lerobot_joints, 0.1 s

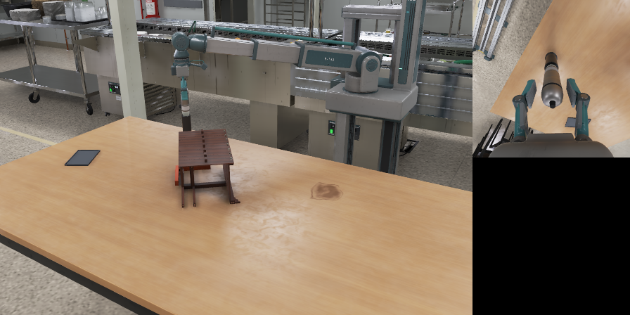R joints 45 100 184 184 1 -100 6, 626 -576 199, 0 1 -100, 78 62 1, 56. Torso joints 555. Base. Camera 2148 689 763, -76 -51 -40, -54 84 -3
{"j1.pos": 45.3, "j2.pos": 99.8, "j3.pos": 184.5, "j4.pos": 184.5, "j5.pos": 0.9, "j6.pos": -100.3, "j7.pos": 6.3, "grip.pos": 58, "t1.pos": 555.0, "forward.pos": 0.0, "left.pos": 0.0, "turn_left.pos": 0.0}

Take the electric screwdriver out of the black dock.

{"j1.pos": 45.3, "j2.pos": 98.2, "j3.pos": 182.4, "j4.pos": 182.4, "j5.pos": 0.8, "j6.pos": -98.6, "j7.pos": 6.3, "grip.pos": 58, "t1.pos": 555.0, "forward.pos": 0.0, "left.pos": 0.0, "turn_left.pos": 0.0}
